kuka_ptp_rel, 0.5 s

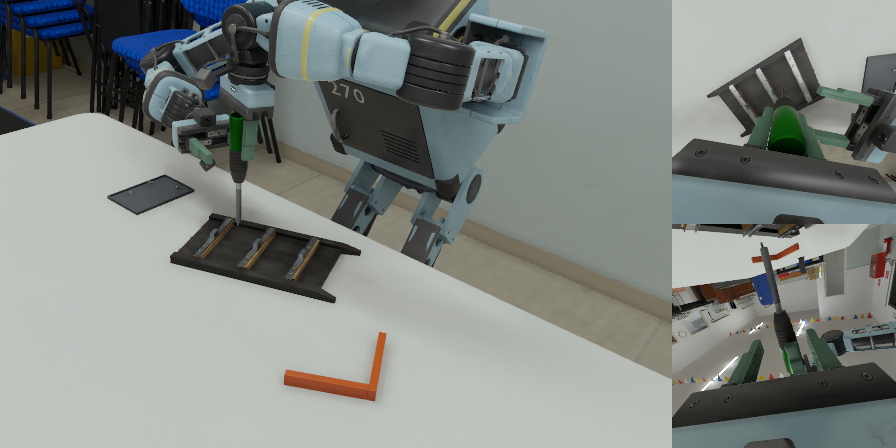R joints 68 53 -58 125 -59 10 -62, 456 -51 934, 33 94 0, -94 33 0, 60. L joints 134 15 -91 99 100 -89 64, 467 2 965, 6 -2 -100, -33 -94 0, 31. Torso joints 358. Base. Camera 1242 784 1461, -70 -51 -50, -63 77 8

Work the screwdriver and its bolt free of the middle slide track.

R: PTP_REL {A1 2.63, A2 -0.70, A3 -3.11, A4 -0.26, A5 -1.36, A6 -1.78, A7 1.64}
L: GRIP(0.3)
